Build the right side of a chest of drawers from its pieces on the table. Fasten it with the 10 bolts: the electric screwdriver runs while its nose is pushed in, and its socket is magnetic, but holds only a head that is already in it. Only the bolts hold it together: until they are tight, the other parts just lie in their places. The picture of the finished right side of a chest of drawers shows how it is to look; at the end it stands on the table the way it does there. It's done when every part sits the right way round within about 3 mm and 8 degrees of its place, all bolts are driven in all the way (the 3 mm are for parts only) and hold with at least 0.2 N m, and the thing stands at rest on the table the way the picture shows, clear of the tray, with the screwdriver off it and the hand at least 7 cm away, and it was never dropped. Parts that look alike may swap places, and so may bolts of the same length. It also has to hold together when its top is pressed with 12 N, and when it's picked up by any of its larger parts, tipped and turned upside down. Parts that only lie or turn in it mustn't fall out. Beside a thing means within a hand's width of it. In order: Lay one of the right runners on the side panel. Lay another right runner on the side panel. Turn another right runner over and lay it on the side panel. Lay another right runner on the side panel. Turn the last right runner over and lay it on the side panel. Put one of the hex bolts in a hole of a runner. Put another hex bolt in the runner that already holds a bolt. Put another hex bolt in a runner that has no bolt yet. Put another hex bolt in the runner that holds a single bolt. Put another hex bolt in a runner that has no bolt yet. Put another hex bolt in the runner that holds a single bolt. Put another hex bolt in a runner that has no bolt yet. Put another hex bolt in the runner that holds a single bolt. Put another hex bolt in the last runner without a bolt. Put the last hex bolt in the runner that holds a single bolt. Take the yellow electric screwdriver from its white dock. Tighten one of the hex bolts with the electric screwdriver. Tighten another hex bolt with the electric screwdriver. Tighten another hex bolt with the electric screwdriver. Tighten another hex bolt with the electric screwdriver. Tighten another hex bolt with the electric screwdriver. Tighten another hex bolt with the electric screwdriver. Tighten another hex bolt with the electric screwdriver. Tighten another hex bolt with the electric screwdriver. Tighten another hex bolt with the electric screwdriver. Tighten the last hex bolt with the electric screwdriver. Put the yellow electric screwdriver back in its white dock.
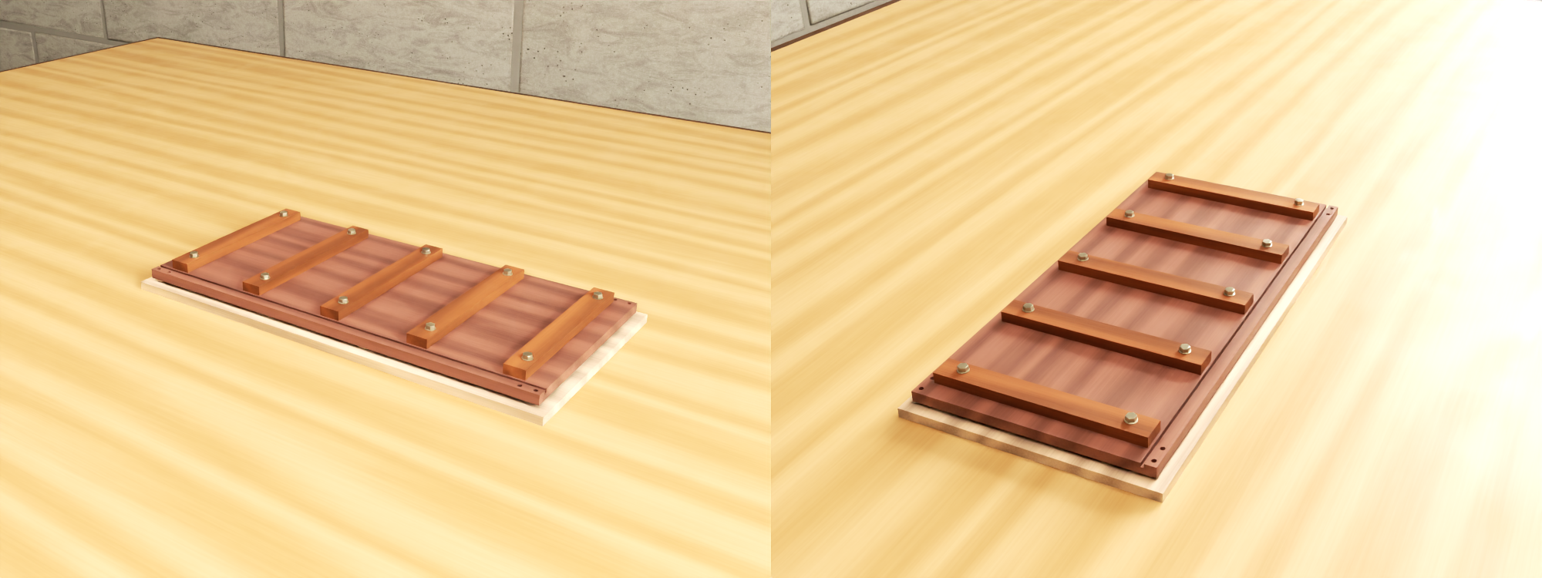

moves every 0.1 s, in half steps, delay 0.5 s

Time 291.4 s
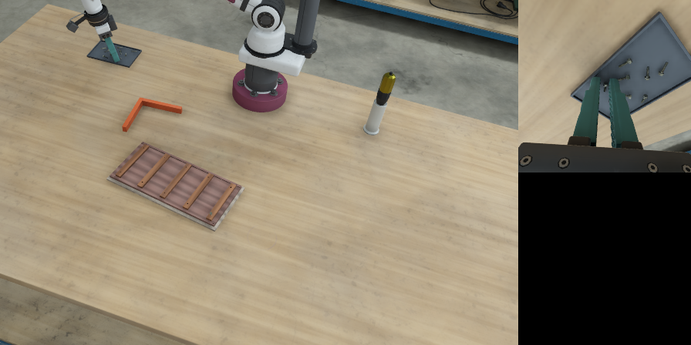C548 R410752589523597508464501593010

hold
hold
hold
hold
hold
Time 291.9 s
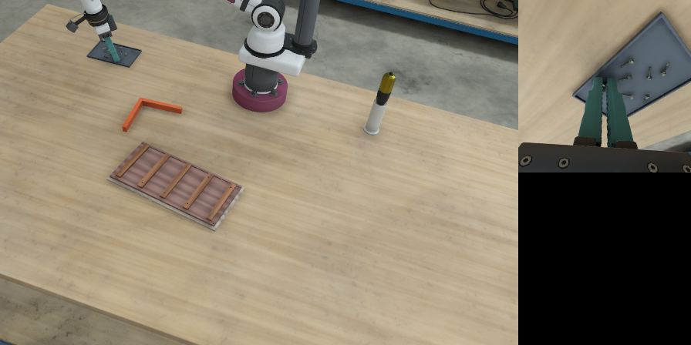C548 R410752589524597507465502594005

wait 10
R497508503501498502514
R497508503501498502506
hold
hold
R502510499
hold
R501506502
R501496502
R502490504
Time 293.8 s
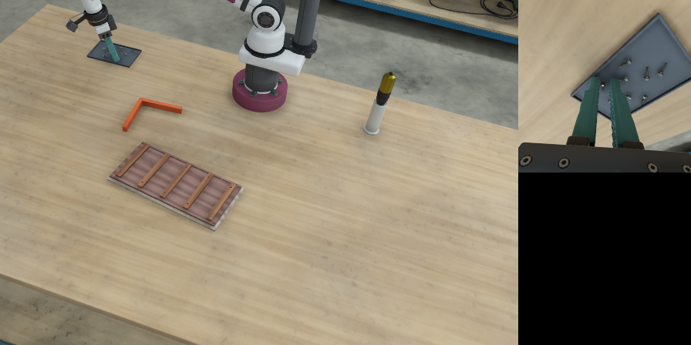C548 R410752589523597507464501593011

R501490502
hold
hold
hold
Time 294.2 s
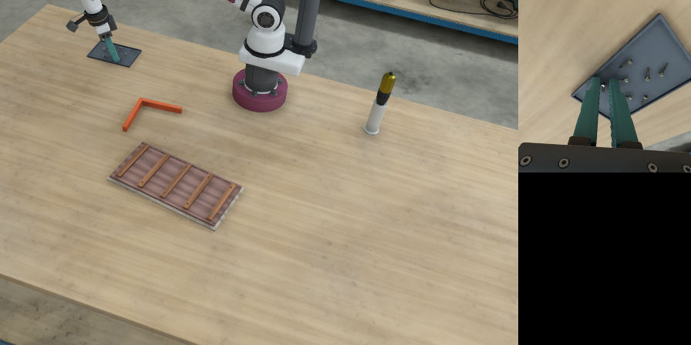C548 R410752589523597507464501593011

hold
hold
hold
hold
hold
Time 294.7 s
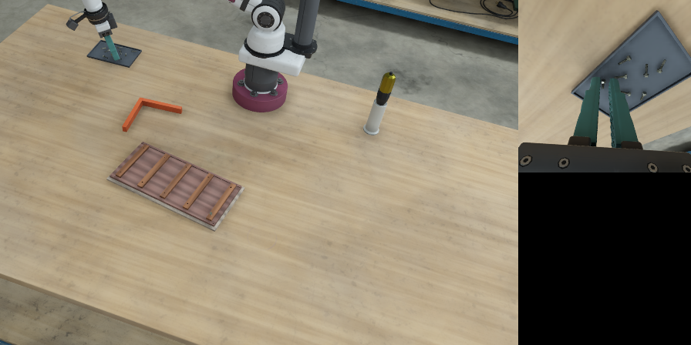C548 R410750589523597508464501593011

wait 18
R500504500500498500500
R500510500500496500500
R500512500500496500500
R500512500
hold
R500508500500498500490
hold
R502506499500500500500
hold
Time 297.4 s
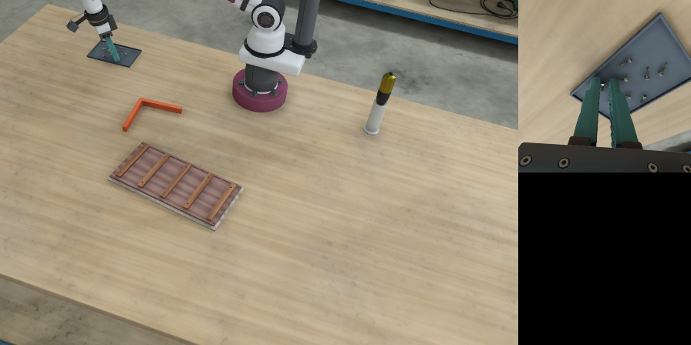C548 R410752589523597508462501592010

hold
hold
hold
hold
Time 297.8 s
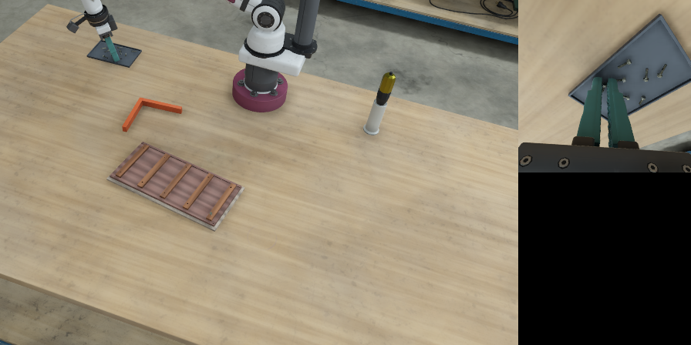C548 R410752590522597509461501592006

hold
hold
hold
hold
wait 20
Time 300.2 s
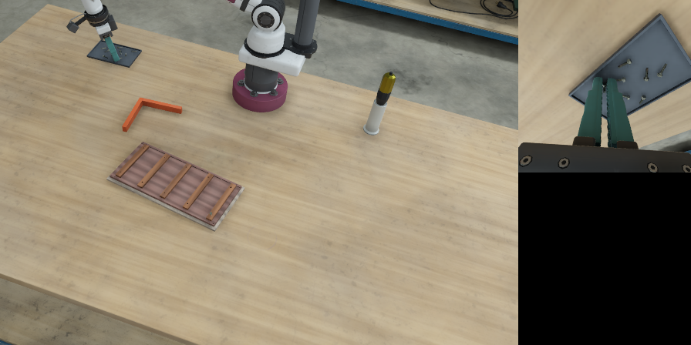C548 R410752590522597509461500592006

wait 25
R503502497498498501500
R505484491498490505500
R510468478496480511500
R525462447491470515500
R540466418488464518500
R552472405487462519500
R494504511501504497500
hold
R484510533503514492500
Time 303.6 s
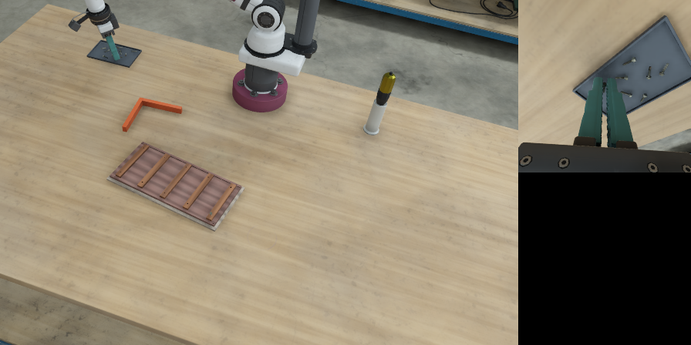C548 R411748586516598509452500588000

hold
hold
hold
hold
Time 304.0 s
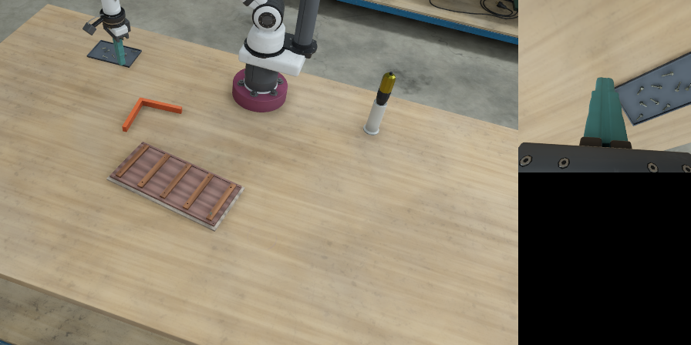C548 R414746581511599507445500583000

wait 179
R501486502497494503500
R500470504494486507514
R498468514488470512511
R496476526481456517500
R495486533476446520500
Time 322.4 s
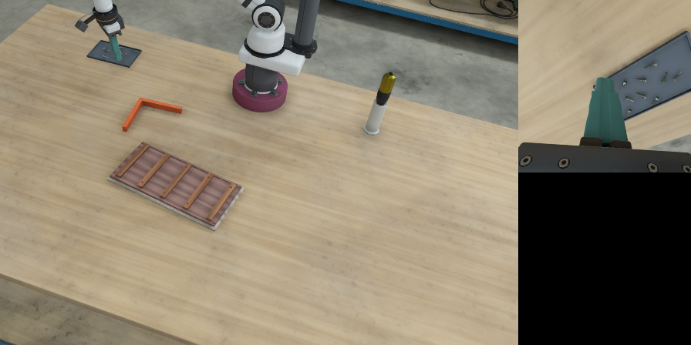C548 R414746581511599508445500584000

R496492535471444519500
R496498535471442518500
R496502535469442514500
R496510535467442510500
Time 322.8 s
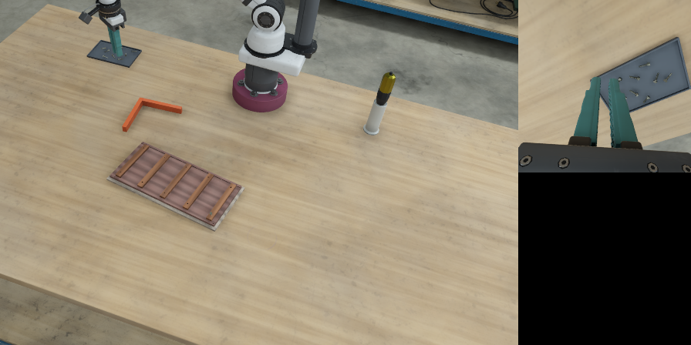C548 R413741584502600500430501571011

R498516534467442508500
R497524532467442504500
R495528533468444501500
R495536524476458500500
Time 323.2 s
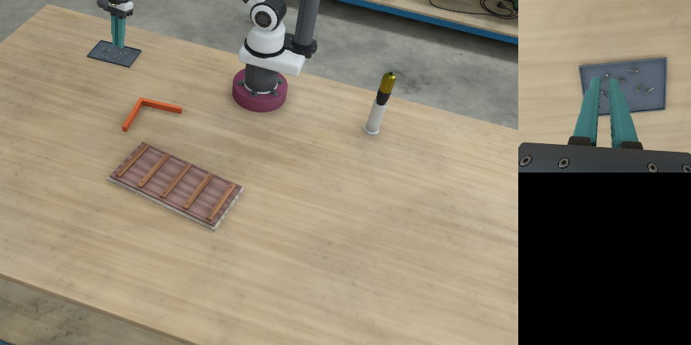C548 R412740592494597478407502537011

R497540512487476499500
R500530504494490501500
R499514503
R498504501
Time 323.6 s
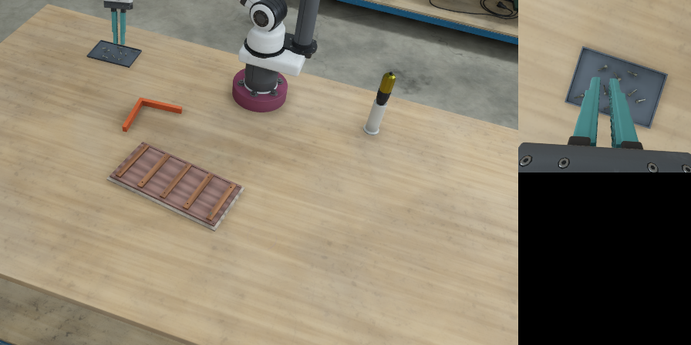C548 R411744599505588454400504496011

hold
hold
hold
hold
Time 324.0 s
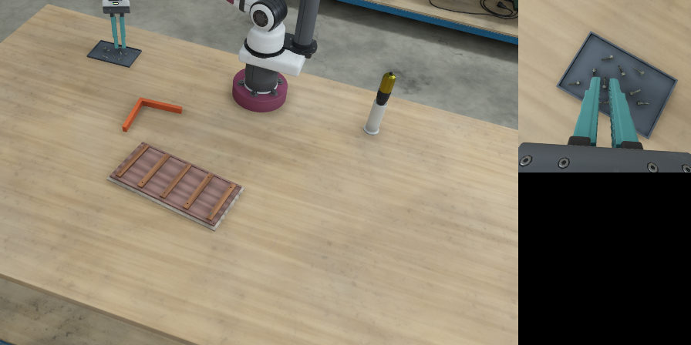C548 R411750600510585448401503485011

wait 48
R500502500500494500500
R499506498500488500500
R499510498500490500500
R502516499500494500500
R502512499
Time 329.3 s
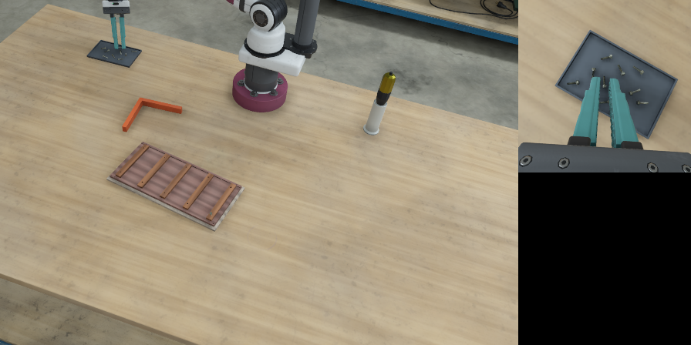C548 R410750600510585449401503485011

hold
hold
R500502500500500500489
hold
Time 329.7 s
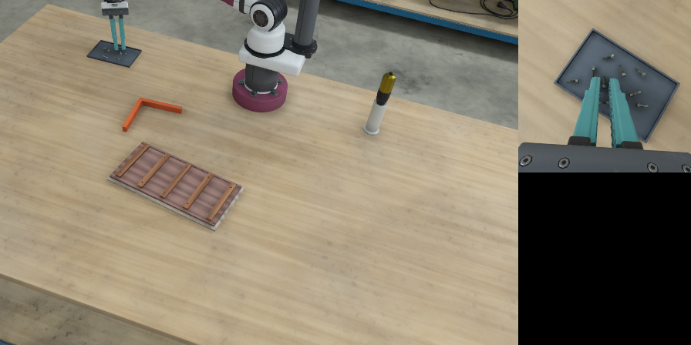C548 R411752600513585449402503479011

hold
hold
hold
hold
hold
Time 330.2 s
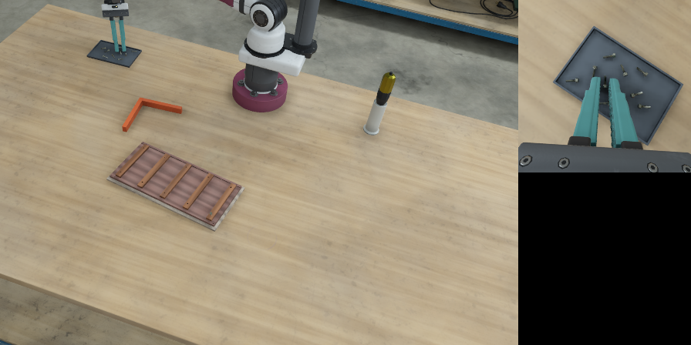C548 R411753600513585449402502478006

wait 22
R501498497502498499500
R502480495506494499500
R506464484511490504500
R517462455516486506500
R530468430518484505500
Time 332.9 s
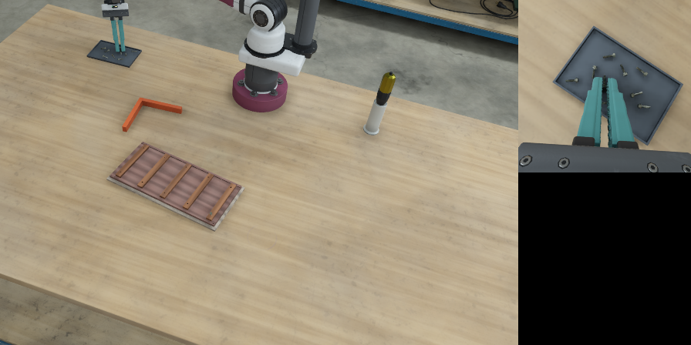C548 R411753600513585449402502478006

R541474410520480506500
R546476403518478507500
R545478401519480509500
R544482402519480509500
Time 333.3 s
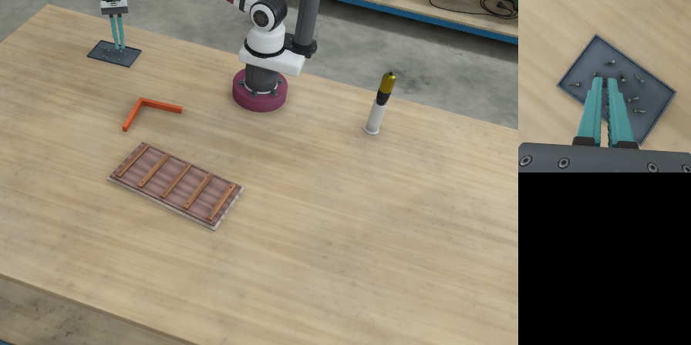C548 R412747596514589456404502472006

R546482403519478509500
R549482404517478510500
R549484404516480512500
R548484402516480512500
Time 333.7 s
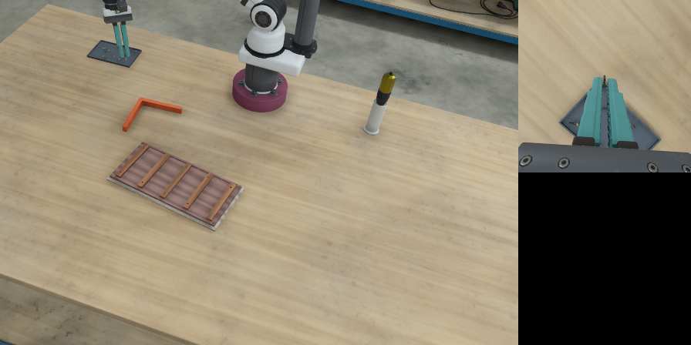C548 R420743577513595472409501459006

R552486400517478514500
R554488401515478515500
R555488403514478516500
R556488405514478516500
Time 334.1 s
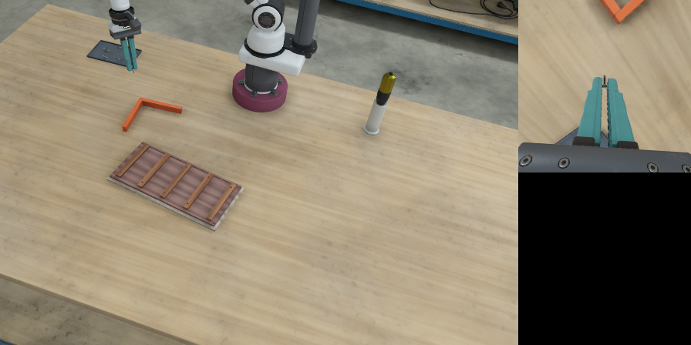C548 R430739558508599488416500446006

R558490408514478516500
R560492409514478516500
R562494409512476517500
R561496407511476519500
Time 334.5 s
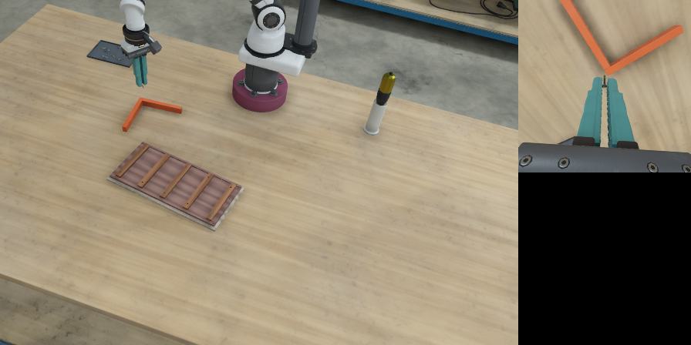C548 R440736538497600502425499434006

R566500407511476519500
R569502410511476519500
R571502414510476522500
R572502415508476523500
